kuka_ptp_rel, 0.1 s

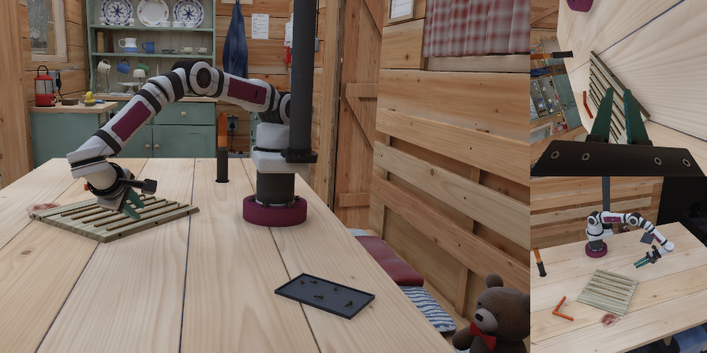R joints -44 70 56 -70 128 27, 331 185 840, -22 -78 -59, 29 53 -80, 16. Camera 188 1221 1149, -13 -97 -22, -99 12 2

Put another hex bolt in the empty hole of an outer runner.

PTP_REL {A1 -3.07, A2 0.04, A3 -0.03, A4 -0.01, A5 0.09, A6 -4.50}
